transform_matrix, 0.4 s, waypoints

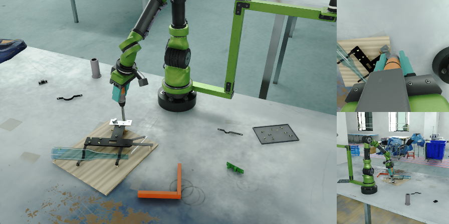R 243 -133 144, -3 -31 -95, -100 9 0, 35. Camera 1054 430 787, -73 -33 -60, -41 91 0
matrix: -0.080 -0.996 -0.031 0.243 -0.948 0.086 -0.306 -0.133 0.308 0.005 -0.951 0.144; gripper: 0.035

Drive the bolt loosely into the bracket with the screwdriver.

matrix: -0.082 -0.996 -0.027 0.255 -0.948 0.086 -0.306 -0.135 0.308 0.000 -0.952 0.191; gripper: 0.000
